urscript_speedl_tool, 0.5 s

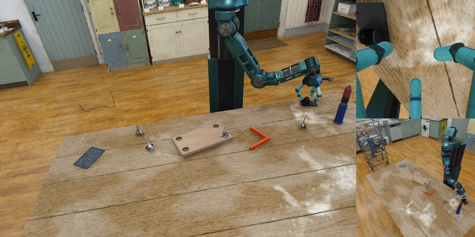R 678 775 1224, 1 100 0, -70 1 -72, 61, tips 0 -45 151, 32 18 143, -31 18 142. Base. Camera 870, -6 56 82, 99 11 0

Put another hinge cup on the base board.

speedl(in_tool([0.074, 0.217, 0.005, 0.00, 0.01, 1.00]), a=5)
rq_move(203)
set_thumb([0.000, 0.026, -0.022])
set_index([-0.020, -0.012, -0.003])
set_middle([0.020, -0.011, -0.002])
set_base([0.000, 0.000, 0.000])
